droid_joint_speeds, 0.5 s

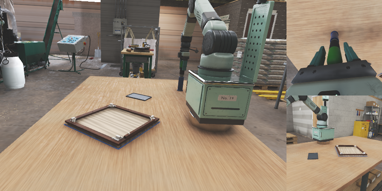R joints 83 50 -8 83 9 48 -99, 16 -599 178, 0 0 -100, -8 100 0, 60. Camera 373 879 396, -4 -96 -29, -100 3 5

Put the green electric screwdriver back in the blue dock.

[-0.01, -0.23, -0.02, -0.09, -0.04, 0.31, 0.03, 0.36]
